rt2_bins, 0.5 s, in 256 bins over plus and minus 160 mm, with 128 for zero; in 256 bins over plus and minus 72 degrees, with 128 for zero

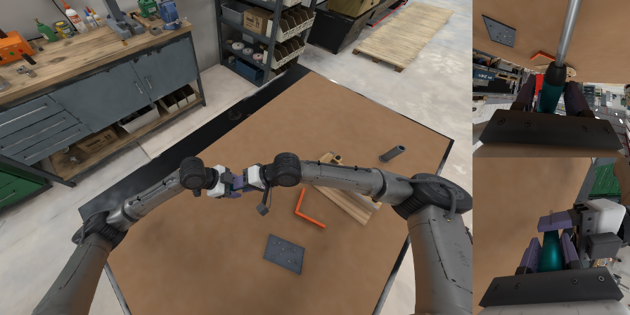R 417 -17 227, 0 71 -71, -1 71 71, 34. L 419 4 201, 0 -71 -71, 100 0 0, 50. Base. Head 0 60. Camera 227 0 746, 50 0 -87, 0 -100 0

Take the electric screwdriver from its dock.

0 128 128 128 128 128 128 255 128 150 151 128 128 128 118 128 128 128 128 128
